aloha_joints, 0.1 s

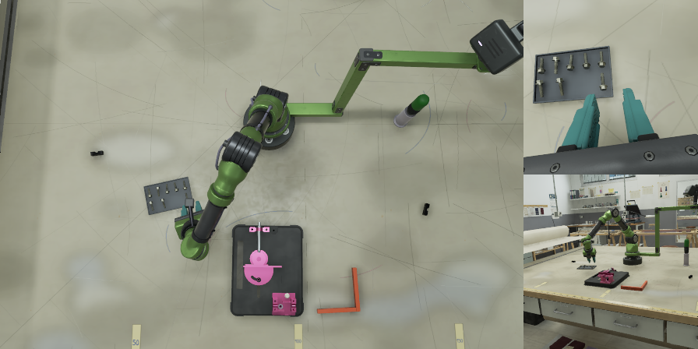R joints 19 37 -10 96 -45 88 -61, 287 -239 78, -55 -18 -82, -30 95 -1, 32. Camera 417 -34 1364, -18 1 -98, 0 100 1
[0.326, 0.652, -0.177, 1.676, -0.782, 1.532, -1.068, 0.34]

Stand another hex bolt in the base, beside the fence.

[0.345, 0.738, -0.241, 1.658, -0.881, 1.574, -1.111, 0.34]
